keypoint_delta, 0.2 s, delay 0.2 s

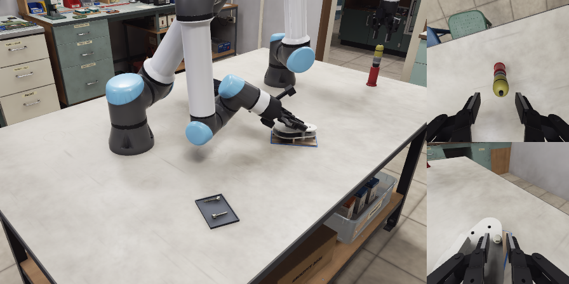R 285 554 1096, 84 52 12, 15 -2 -99, 27. L 749 399 1660, 0 100 0, 50 0 -87, 56. Camera 628, 0 50 87, 100 0 0

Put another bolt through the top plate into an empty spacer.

R500500500499500504501500496
